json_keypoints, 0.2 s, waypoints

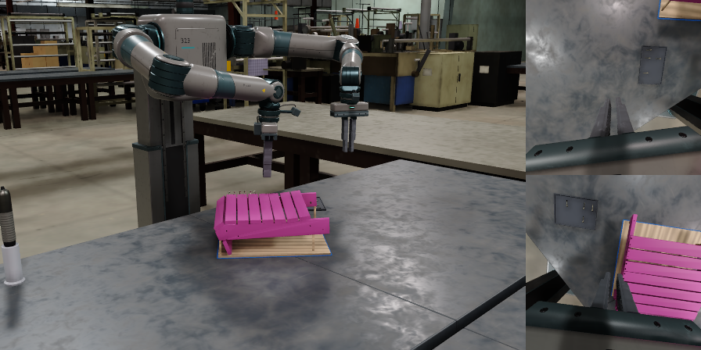R 508 -23 160, -4 -2 -100, 77 -64 -2, 15. L 505 379 181, 0 -1 -100, -48 -88 0, 12. Base. Camera 1766 -1172 582, -72 65 -24, 67 74 -1
{"right": {"points": [512.9, -21.1, 280.3, 494.0, -12.1, 160.9, 521.0, -34.5, 160.1]}, "left": {"points": [505.1, 379.6, 300.5, 497.3, 364.9, 180.6, 512.6, 393.1, 180.4]}, "base": [0.0, 0.0, 0.000]}

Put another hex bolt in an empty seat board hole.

{"right": {"points": [490.4, -3.9, 282.6, 489.0, 25.6, 165.0, 516.0, 3.2, 164.3]}, "left": {"points": [505.1, 379.6, 300.4, 497.4, 365.0, 180.4, 512.7, 393.2, 180.3]}, "base": [0.0, -0.1, 0.000]}
